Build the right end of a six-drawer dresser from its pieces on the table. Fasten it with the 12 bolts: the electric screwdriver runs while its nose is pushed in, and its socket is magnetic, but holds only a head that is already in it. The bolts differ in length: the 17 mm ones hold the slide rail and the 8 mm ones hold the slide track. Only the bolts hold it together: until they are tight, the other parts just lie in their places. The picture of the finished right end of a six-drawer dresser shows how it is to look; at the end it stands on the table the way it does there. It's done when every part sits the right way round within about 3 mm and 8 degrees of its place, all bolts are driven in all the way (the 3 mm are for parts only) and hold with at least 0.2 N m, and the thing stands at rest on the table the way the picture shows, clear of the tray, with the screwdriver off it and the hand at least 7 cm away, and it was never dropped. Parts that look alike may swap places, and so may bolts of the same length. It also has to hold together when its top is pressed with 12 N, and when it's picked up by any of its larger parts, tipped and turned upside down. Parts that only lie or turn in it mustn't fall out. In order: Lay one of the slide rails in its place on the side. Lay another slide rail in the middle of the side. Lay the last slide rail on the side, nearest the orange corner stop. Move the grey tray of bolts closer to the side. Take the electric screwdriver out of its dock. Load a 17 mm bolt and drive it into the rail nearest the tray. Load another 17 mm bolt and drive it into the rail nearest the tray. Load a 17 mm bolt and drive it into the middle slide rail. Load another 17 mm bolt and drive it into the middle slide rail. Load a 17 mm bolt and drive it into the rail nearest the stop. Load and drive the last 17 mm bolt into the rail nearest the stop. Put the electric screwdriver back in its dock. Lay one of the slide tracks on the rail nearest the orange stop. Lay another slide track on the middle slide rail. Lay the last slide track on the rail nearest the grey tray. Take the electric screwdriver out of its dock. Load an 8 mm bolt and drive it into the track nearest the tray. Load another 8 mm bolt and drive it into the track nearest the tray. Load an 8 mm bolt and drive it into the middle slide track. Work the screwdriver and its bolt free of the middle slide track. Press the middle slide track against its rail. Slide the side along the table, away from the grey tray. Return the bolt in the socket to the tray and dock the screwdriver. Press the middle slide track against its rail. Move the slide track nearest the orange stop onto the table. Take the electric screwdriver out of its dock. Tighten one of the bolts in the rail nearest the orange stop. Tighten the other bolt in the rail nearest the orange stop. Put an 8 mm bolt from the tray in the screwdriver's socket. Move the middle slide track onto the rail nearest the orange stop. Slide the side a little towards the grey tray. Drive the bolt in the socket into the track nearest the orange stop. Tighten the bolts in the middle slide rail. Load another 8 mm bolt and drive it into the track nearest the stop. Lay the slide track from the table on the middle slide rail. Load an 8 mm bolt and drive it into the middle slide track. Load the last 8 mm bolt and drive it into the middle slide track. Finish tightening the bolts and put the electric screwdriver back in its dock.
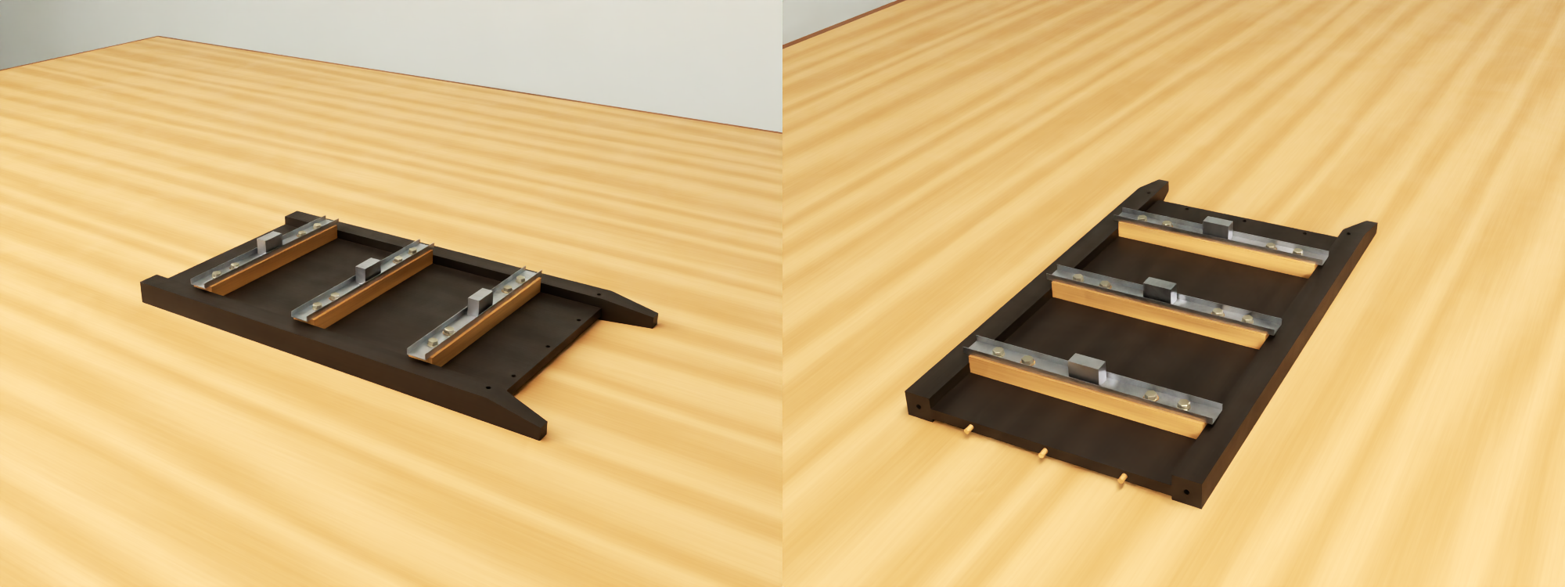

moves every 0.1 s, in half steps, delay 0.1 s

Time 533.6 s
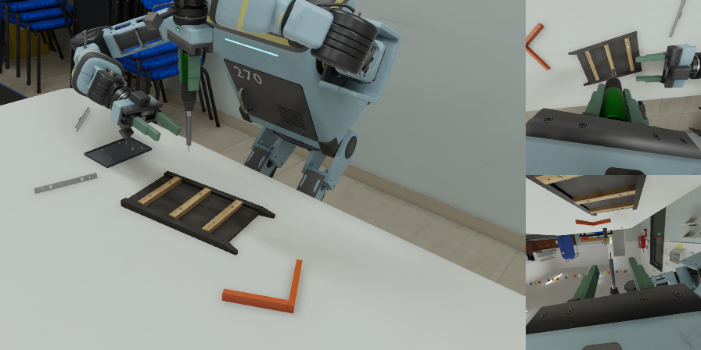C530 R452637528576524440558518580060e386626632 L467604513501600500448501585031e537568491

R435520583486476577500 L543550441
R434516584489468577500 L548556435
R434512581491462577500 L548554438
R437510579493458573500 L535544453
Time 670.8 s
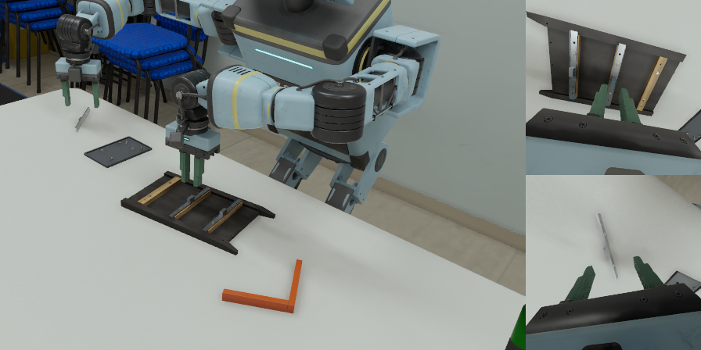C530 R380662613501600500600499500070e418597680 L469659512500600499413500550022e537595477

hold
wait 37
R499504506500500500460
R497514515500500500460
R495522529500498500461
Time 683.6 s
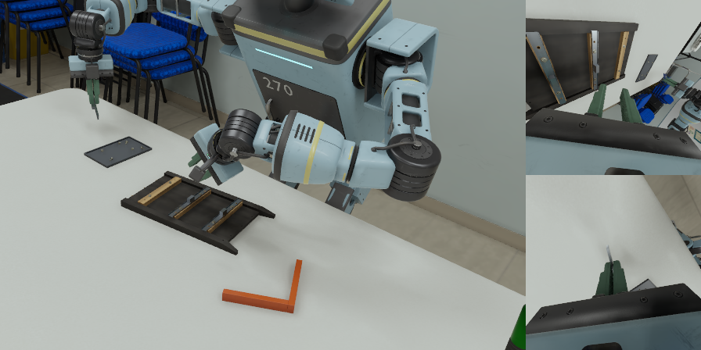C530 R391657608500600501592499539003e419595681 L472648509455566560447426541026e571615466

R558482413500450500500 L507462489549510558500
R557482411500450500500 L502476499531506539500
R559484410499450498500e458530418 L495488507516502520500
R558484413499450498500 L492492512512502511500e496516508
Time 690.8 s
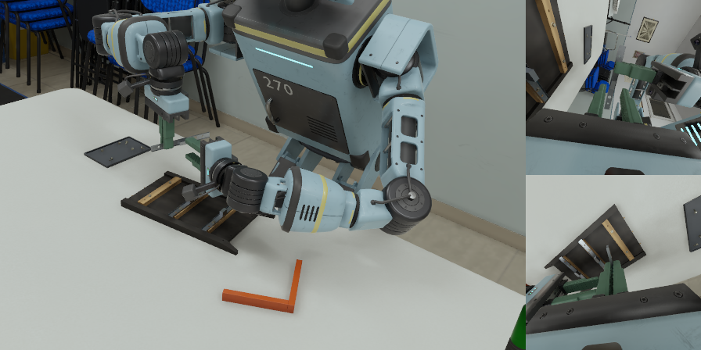C530 R454641519500600501441500581003e414599583 L466639518441505581496400503026e576644478

L483500524
L486500521
L491500517
L495500509
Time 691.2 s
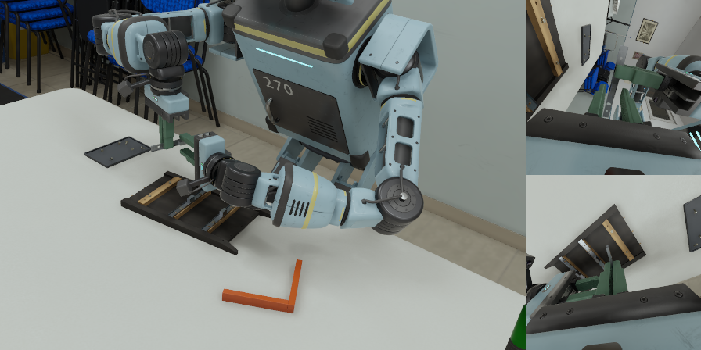C530 R454641519500600501441500581003e414599583 L462639523440504580496400503026e572645479

hold
hold
L500500500500500500474
hold
hold
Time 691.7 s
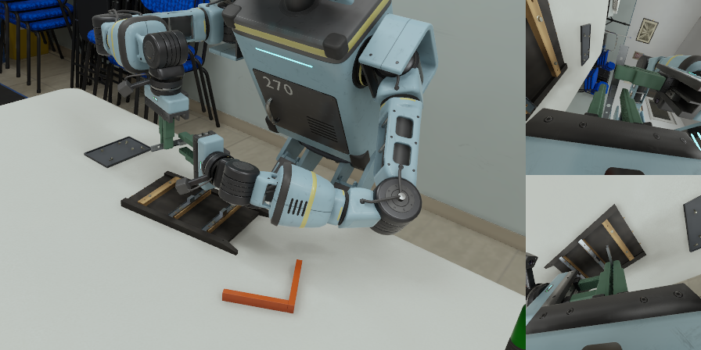C530 R454641519500600501441500581003e414599583 L462639523440505580496400503021e572645479

hold
hold
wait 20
R500500500500500500516
hold
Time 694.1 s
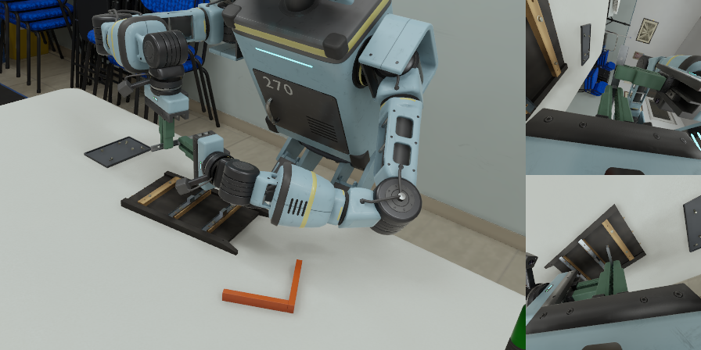C530 R454641519500600501441500581003e414599583 L462639523440505580496400503007e572645479

hold
hold
R500494500
R499480498
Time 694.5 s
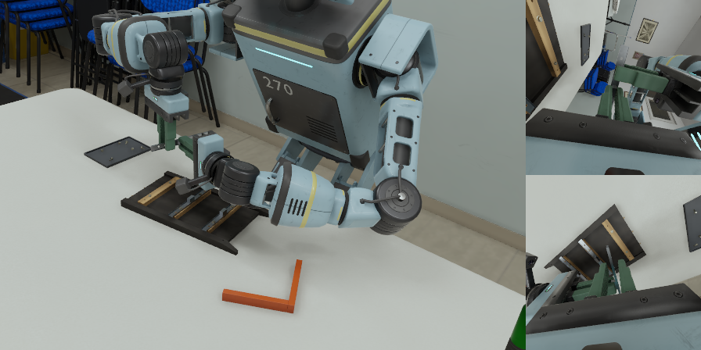C530 R454641519500600501441500580019e414599583 L462639523440504580496400503007e572645479

R499464498e500470497
R500452500e502452499 Le501496494
R501452502e504452502
R502456499 Le500492500
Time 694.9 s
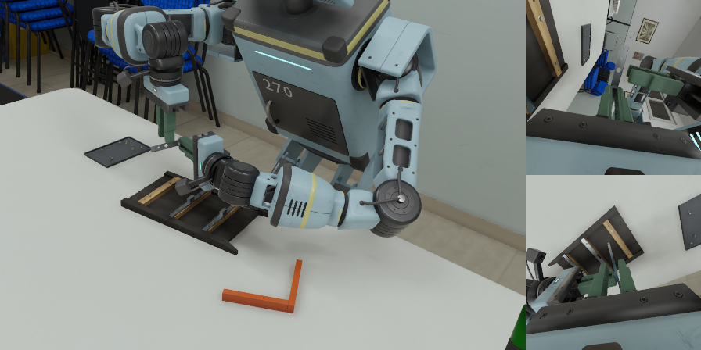C530 R454634519500600501441499581019e414594583 L462640523440505580496400502007e572646479

R502476499e503482498
R500488500
hold
R501502502
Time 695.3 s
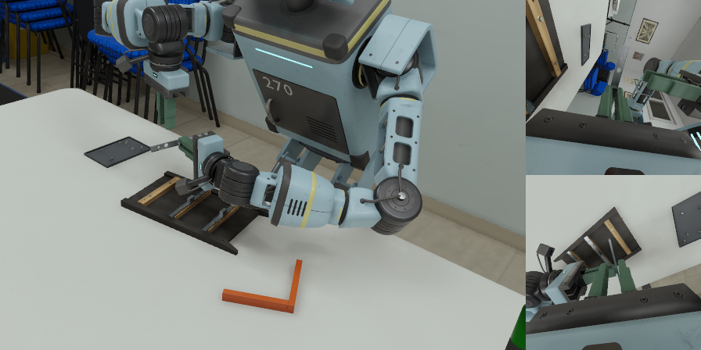C530 R454627519500600501441500581019e414588582 L462639523440504580496400503007e572644479

hold
hold
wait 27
R492500506 L496504501494500492500
R478502517 L490510500484500480500
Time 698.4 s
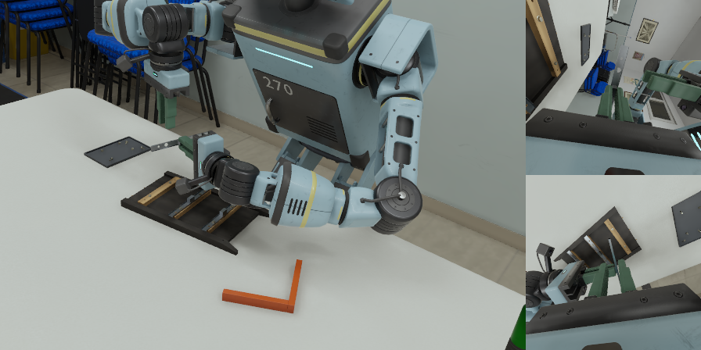C530 R454627519500600501441500581019e414588582 L462639523440505580496400503007e572644479

R462506536500496500500 L483518504471498464500
R448512554500492500500 L478526505460496453500
R448516567500488500500 L477530503452494443500
R456522573500482500500 L477530500447490440500e420366477
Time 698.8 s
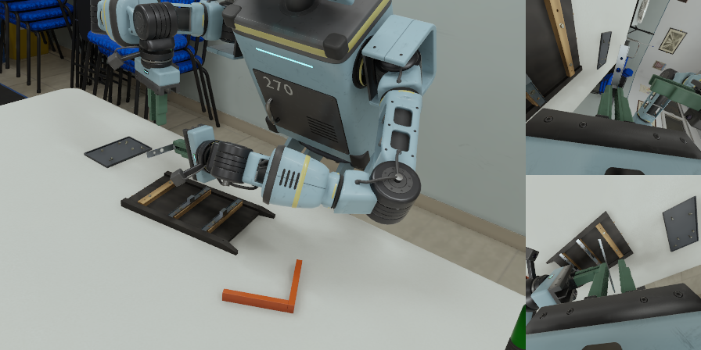C530 R447629526500600501438500579019e409590591 L459643524444533576473406521007e566630472

R463526578500476500500 L476528496445486441500
R465530581500476500500 L475524492445484441500e398374523
R464530583500476500500 L477520490444482442500
R462530581501476502500 L481520489442482446500
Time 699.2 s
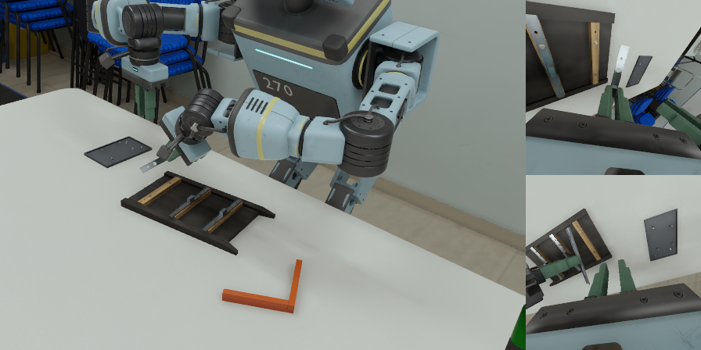C530 R438634542500600500427500568019e402595609 L454649523464579549435441548007e547604472

R461530580503476500500 L485526491444482452500
R461532577502476499500 L487532493449484459500
R463534576500476500500e502508596 L489542496464488470500e425482570
R466532573500478500500 L494550502480494485500
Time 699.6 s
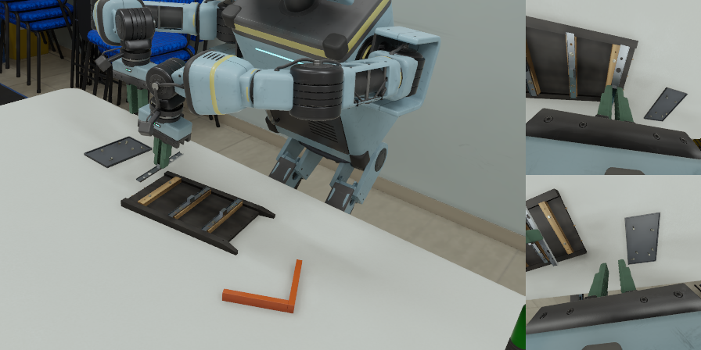C530 R430641559500600500416500554019e400599629 L450655521493599509415489552007e524589487

R474526564500482500500 L500552503493498495500
R480522549501486502500 L501548502
R488516530501490502500 L501534502500500500500
L500516500
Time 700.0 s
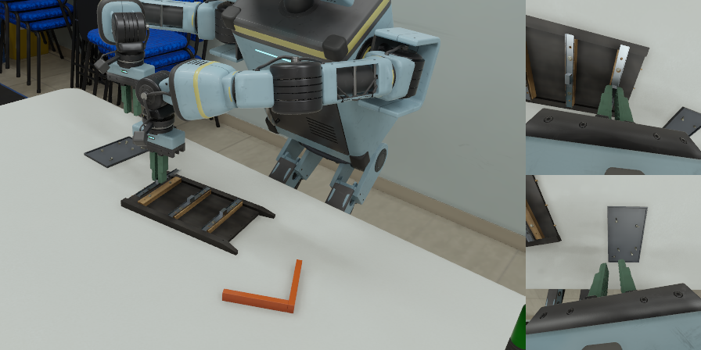C530 R424647573500600500409500541019e402600646 L449665521500600499413500550007e518592492

hold
hold
hold
hold
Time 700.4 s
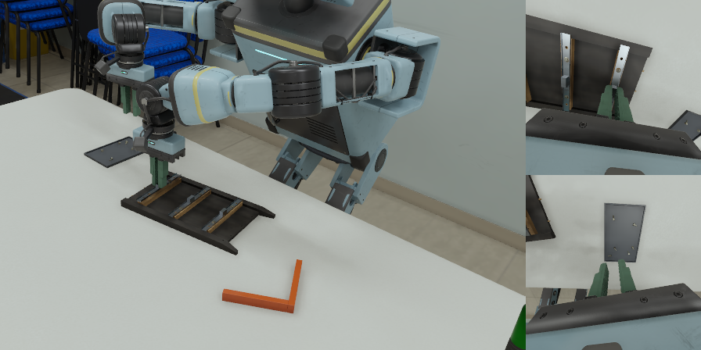C530 R423648575500600500408499540019e403600648 L449667521500600499413500550007e518593492

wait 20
L500500500500500500506
L498504501
L497508502
L497508502
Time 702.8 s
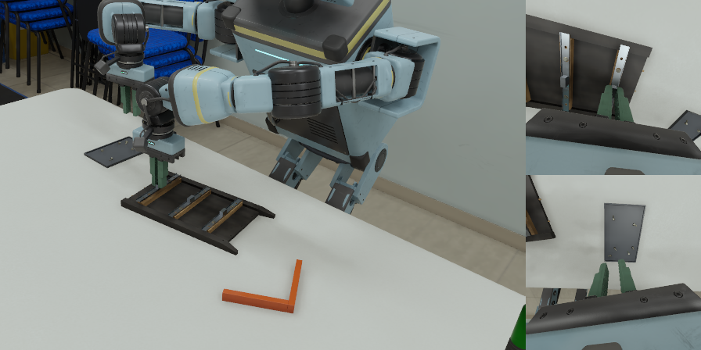C530 R423648575500600500408499540019e403600648 L449668521500600499413500550007e518593492

L498506501
L500506500
hold
hold
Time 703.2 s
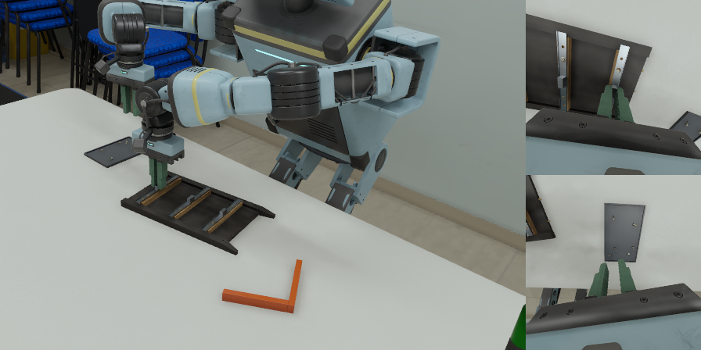C530 R423648575500600500408499540019e403600648 L449668521500600499413500550007e518594493

hold
hold
hold
L500506500
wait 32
L502504503
L502502503
L501502504
L500502503500498500500
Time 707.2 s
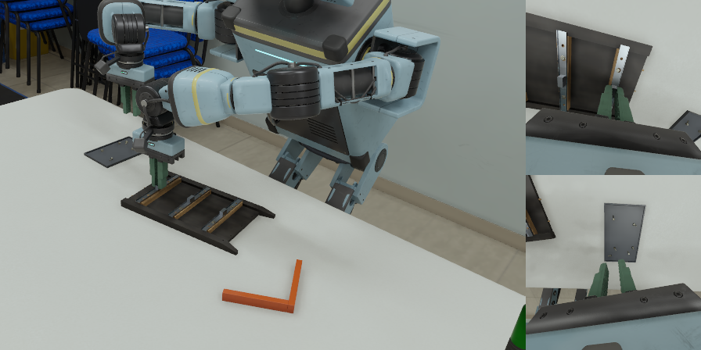C530 R423648575500600500408499540019e403600648 L449668522500600499413500550007e518594493

L501502502
L503502500
L501502502
L498504501500502500500
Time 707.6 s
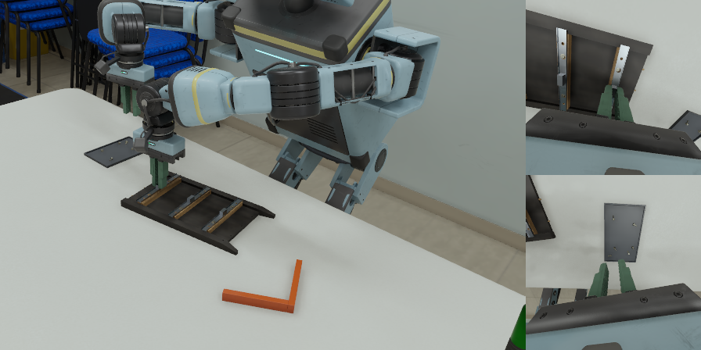C530 R423648575500600500408499540019e403600648 L449668522500600499413500549007e518594493

L497506502500500500500
L498506501500496500500
L502508499
L505508496500500500500
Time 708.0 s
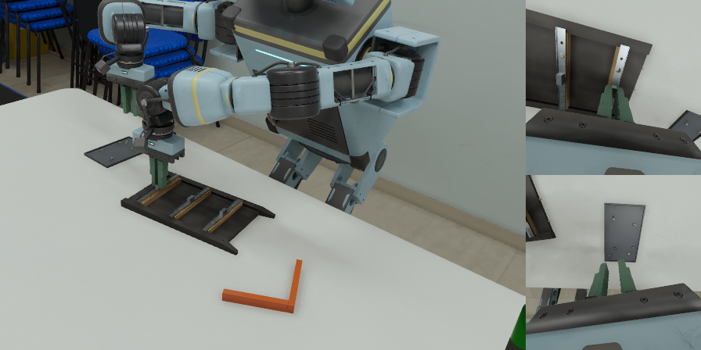C530 R423648575500600500408499540019e403600648 L449668523500600499413500549007e517594493

L503508498500504500500
L499508498500506500500
L499506498
L500506497
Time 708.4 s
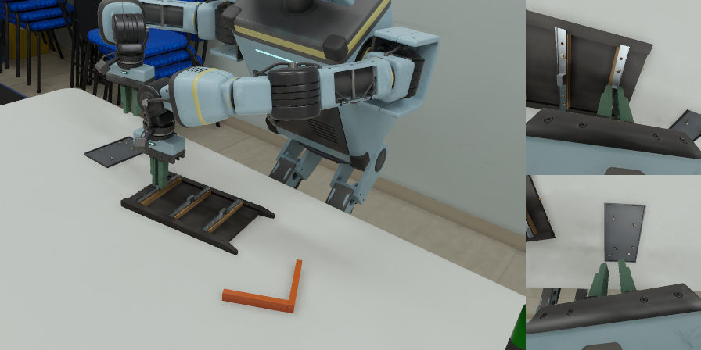C530 R424648575500600500408499540019e403600648 L449668522499600499414500550007e518594493

L499506498499498498500
L497506500499494498500
L502506499
L505506496e505494496
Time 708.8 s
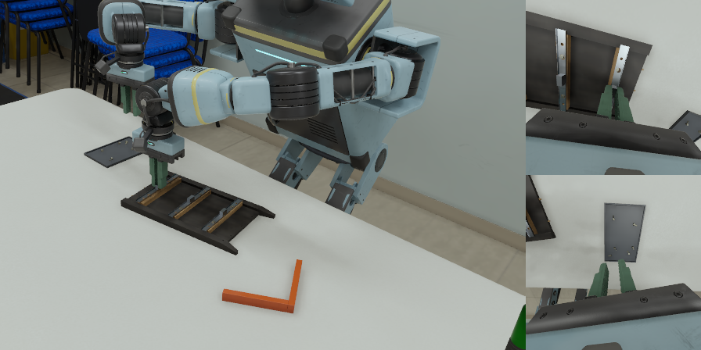C530 R424648575500600500408499540019e403600648 L449668522500600499413501549007e517594493

L502506496500504500500
L499506498500506500500
L500502500
hold
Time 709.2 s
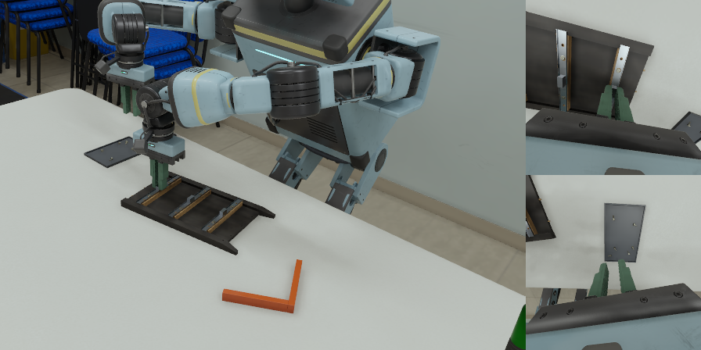C530 R423648574500600500408499540019e403600648 L449669522500600499413501550007e517594493

hold
L498500501500498500500
hold
hold
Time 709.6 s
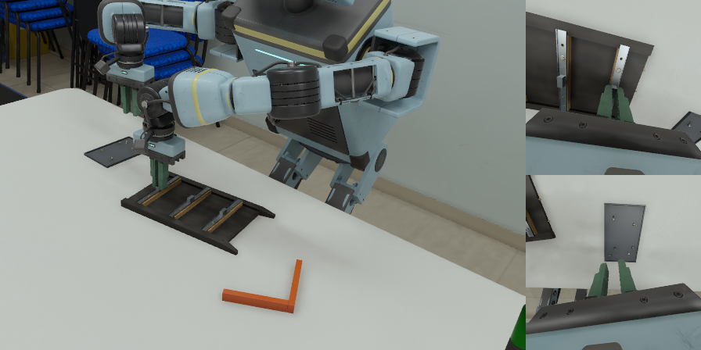C530 R423648575500600500408499540019e403600648 L449669522500600499413501550007e518594493

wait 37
L497498500
L499500498500498500500
L500500497500496500500
L500500500
L498500501500500500500
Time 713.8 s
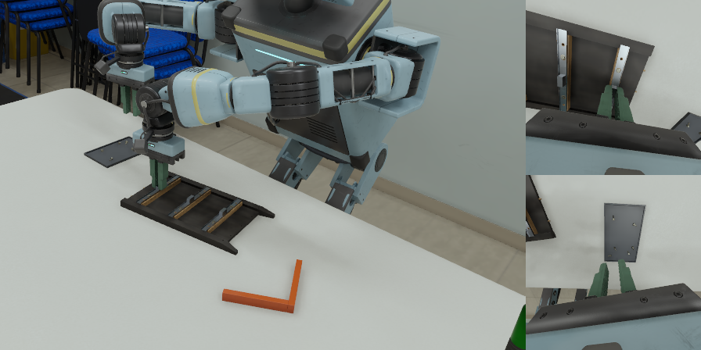C530 R423648575500600500408499540019e403600648 L449669522500600499413501549007e517594493

L500500500500504500500
L502500499501506502500
L501500502
L497500502500500500500
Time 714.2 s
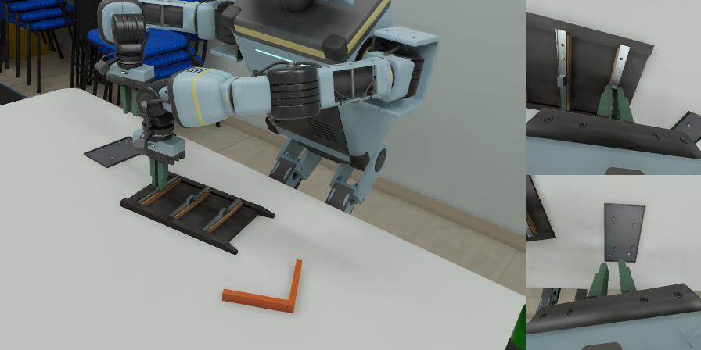C530 R423648575500600500408499540019e403600648 L449669522500600499414500550007e518594493

L500500503499496498500
L501500502500494500500
hold
L498500501
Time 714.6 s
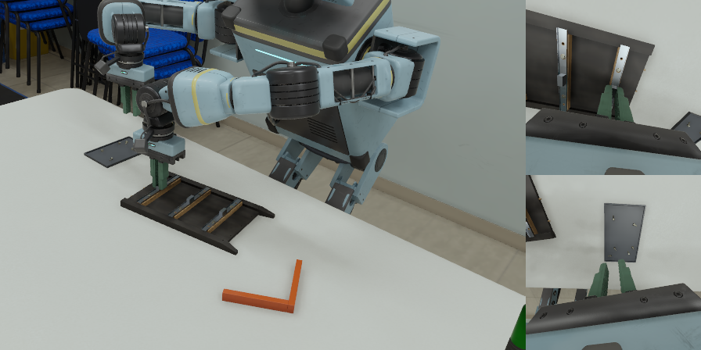C530 R423648575500600500408499540019e403600648 L449669522500600499413501549007e517594493

L500500500500504500500
L501500502500506500500
L498500501500504500500
L497500502
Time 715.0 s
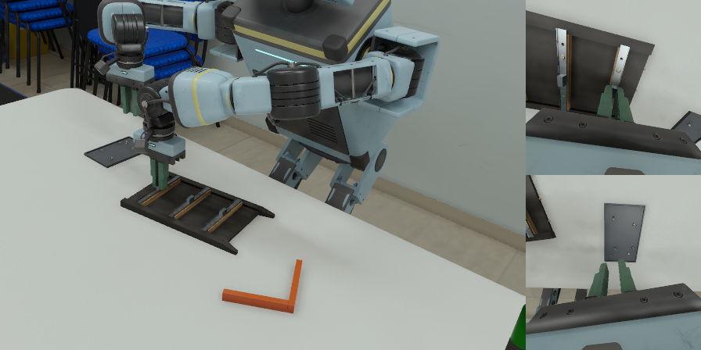C530 R423648575500600500408499540019e403600648 L449669522500600499414501550007e518594493

hold
L498500501501498502500
L500502500
hold
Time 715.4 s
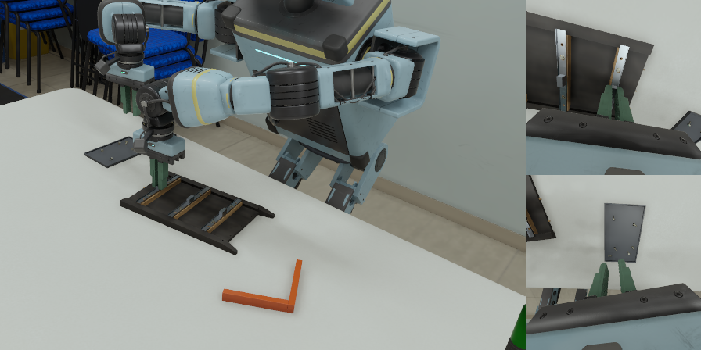C530 R423648574500600500408499540019e403600648 L449669522500600499413501550007e517594493

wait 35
L500500500
L498498501
L498498501500498500500
L498498504500496500500
L500500503
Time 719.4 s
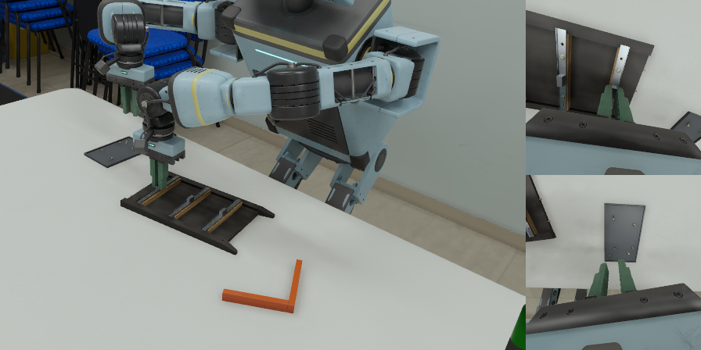C530 R423648574500600500408499540019e403600648 L449669522500600499413500549007e518594493

L500500500
L500500500500502500500
L497500500500506500500
L499500498
L502500499
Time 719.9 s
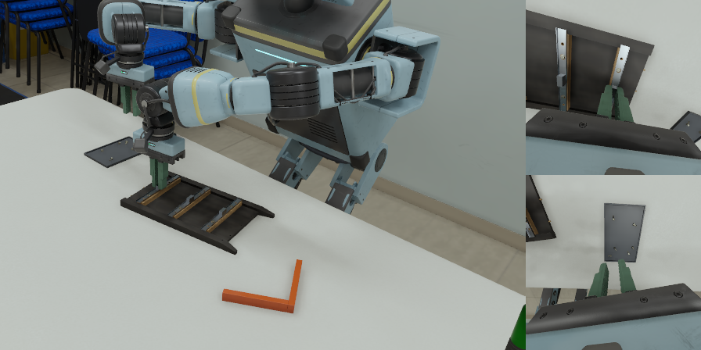C530 R423648575500600500408499540019e403600648 L449669522500600499413501550007e517594493

L502500499500498500500
L498500501500494500500
L498500501
L502502499
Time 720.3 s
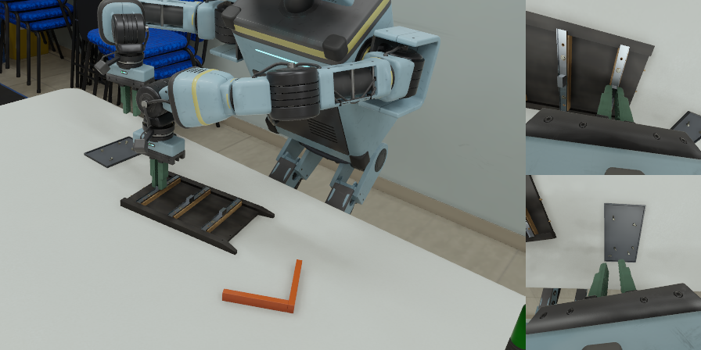C530 R423648575500600500408499540019e403600648 L449669522500600499413500549007e517594493

L500502497500502500500
L496500498500506500500
L498500497
L500502497500502500500
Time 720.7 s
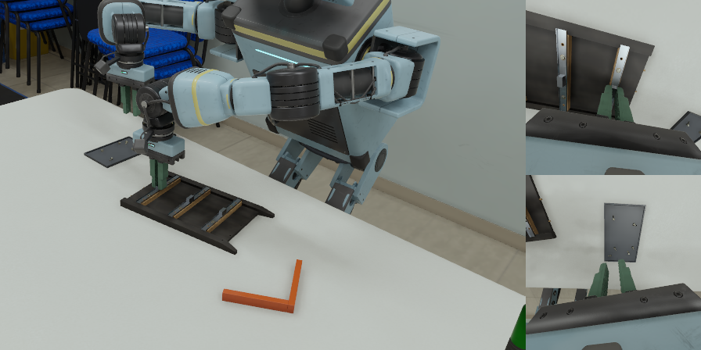C530 R423648575500600500408499540019e403600648 L449669522500600499413500550007e517594493

L502502499500500500500
L503502500500498500500
L501502502
hold
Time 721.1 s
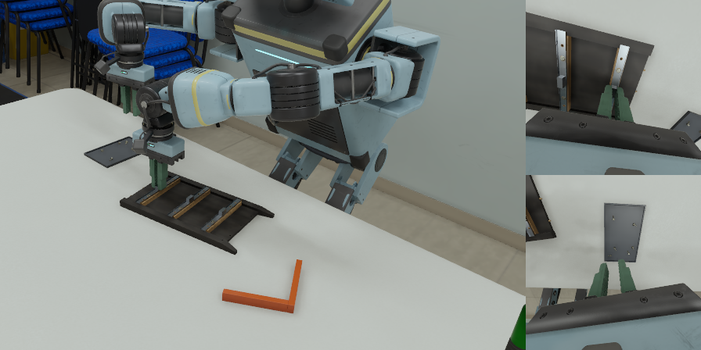C530 R423648575500600500408499540019e403600648 L449669522500600499413500550007e518595493

hold
hold
hold
hold
hold
hold
L500502500
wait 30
L497500500
L497498500
L499498498500498500500
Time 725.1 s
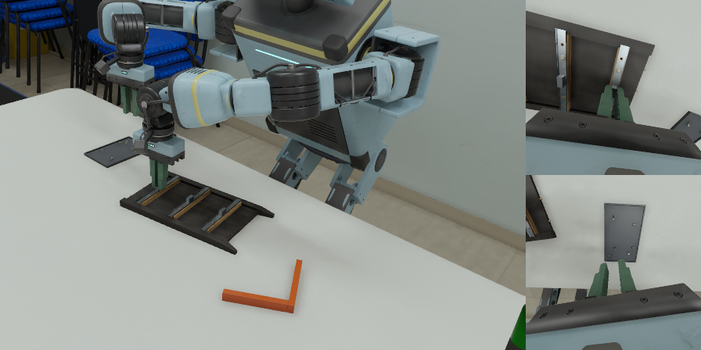C530 R423648575500600500408499540019e403600648 L449669522500600499413500550007e517595493

L499500498500496500500e498492501
Re501498502
L497502502e497498505
L498502501500502500500
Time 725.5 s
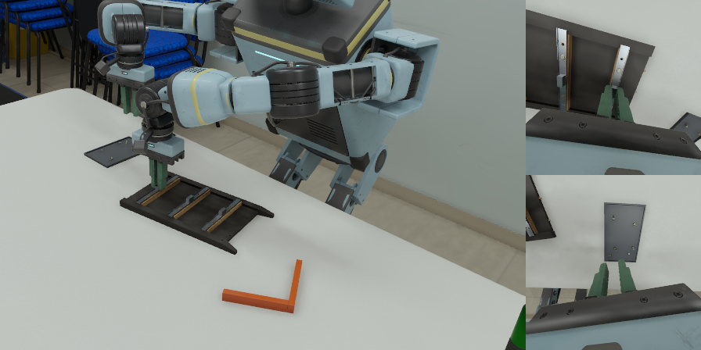C530 R424648575500600501408499540019e403601648 L449669522500600499412500548007e517593494

L504506502500506500500
L501502502500506500506
L498502504
L500500503500498500500
